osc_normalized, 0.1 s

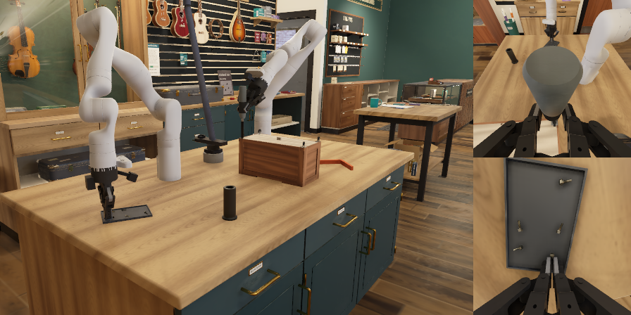R 252 -738 28, 0 0 -100, 94 -33 0, 2. L 249 -72 293, 0 -76 -64, -100 0 -1, 30. Camera 1226 -1304 464, -62 75 -24, 77 64 1

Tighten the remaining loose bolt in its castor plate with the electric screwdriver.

[0.000, 0.000, 0.000, 0.000, 0.000, 0.000, 0.96, 0.000, 0.000, 0.000, 0.000, 0.000, 0.000, 1.00]
